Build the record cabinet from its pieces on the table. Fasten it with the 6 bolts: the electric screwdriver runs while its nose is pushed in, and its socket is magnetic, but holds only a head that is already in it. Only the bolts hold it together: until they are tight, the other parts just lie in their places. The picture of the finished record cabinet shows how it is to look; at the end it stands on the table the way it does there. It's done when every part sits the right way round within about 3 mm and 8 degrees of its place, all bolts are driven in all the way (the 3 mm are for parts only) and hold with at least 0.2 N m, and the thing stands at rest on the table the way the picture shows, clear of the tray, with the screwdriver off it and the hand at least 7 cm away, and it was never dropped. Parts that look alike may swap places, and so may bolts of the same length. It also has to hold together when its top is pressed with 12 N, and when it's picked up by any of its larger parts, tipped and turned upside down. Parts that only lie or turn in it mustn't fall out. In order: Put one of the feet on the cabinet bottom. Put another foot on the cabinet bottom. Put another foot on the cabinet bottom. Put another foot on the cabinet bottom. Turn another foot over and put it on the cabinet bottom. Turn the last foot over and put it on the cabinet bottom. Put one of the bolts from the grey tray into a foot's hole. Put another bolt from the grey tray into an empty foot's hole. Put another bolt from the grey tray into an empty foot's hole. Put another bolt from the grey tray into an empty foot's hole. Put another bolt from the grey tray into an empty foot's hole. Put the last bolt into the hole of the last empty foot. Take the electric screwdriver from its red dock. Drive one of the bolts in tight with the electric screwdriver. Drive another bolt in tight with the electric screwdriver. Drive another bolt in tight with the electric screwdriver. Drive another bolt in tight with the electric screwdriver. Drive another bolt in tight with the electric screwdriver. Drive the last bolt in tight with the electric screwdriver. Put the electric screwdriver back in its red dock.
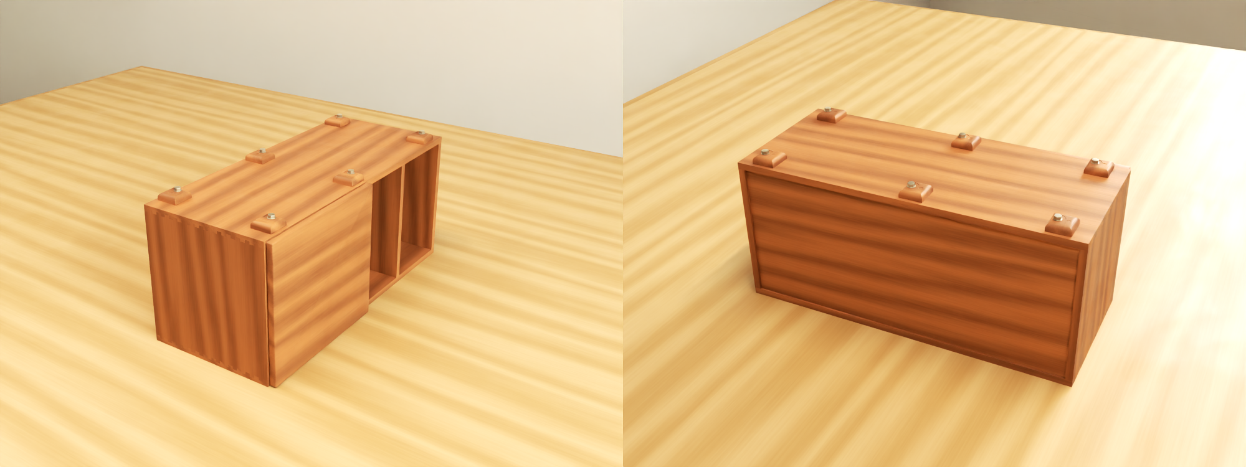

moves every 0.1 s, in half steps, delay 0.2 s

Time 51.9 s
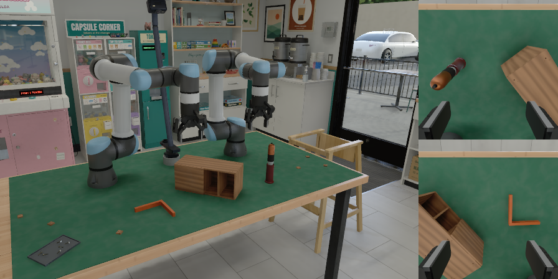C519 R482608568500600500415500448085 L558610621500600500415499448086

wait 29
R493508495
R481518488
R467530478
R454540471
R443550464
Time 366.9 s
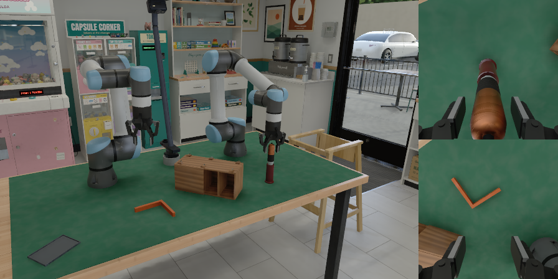C519 R432611568498600502400498503055 L579646641500600499402499480055

R475494489497524499500
R487498494500514500500
R495500498500506500500
hold
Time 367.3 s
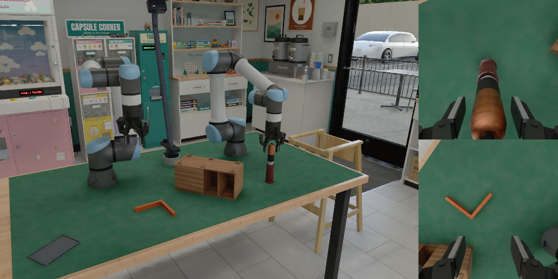C519 R424609565500600500404500529055 L579646641500600499402500480055

R500500500
hold
L500500500500500500482
hold
hold
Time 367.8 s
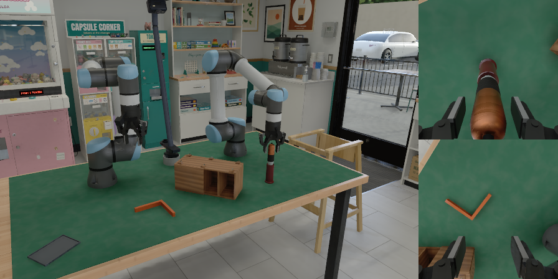C519 R424609565500600500405500532055 L579646641500600500402500480055

hold
L500500500500500500497
hold
L500500500500500500490
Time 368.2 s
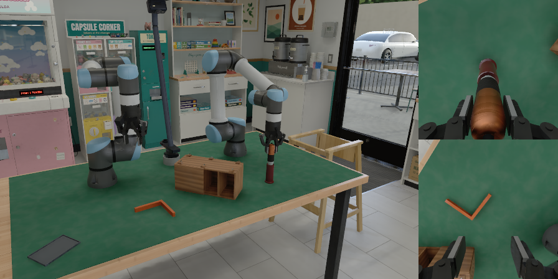C519 R424609565500600500405500532055 L579646641500600500402500480037

L500500500500500500466
L500498500
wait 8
L500490500
L500474500
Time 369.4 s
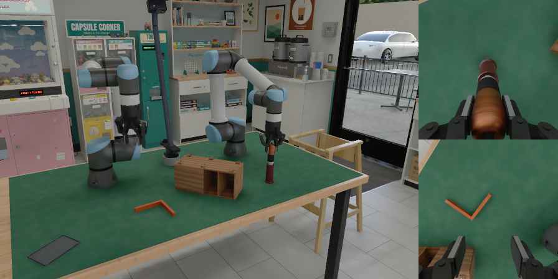C519 R424609565500600500405500532055 L579646641500600500402500480034

L502452499
L502434499
L501418502
L501404502
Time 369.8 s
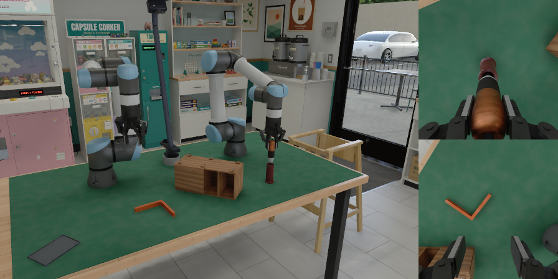C519 R424609565500600500405500532055 L579639640500600499402500480034

L493400495
L479404487
L460418474
L439432461
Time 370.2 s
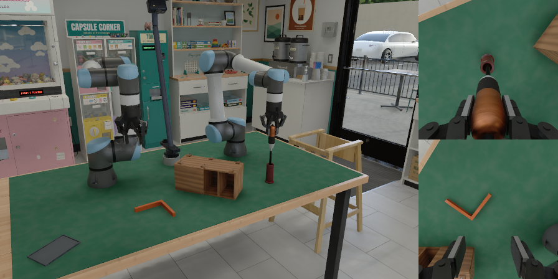C519 R424609565500600500405500532055 L578619640500600499402500480034

L424448456
L418456452
L417466451
L414472450
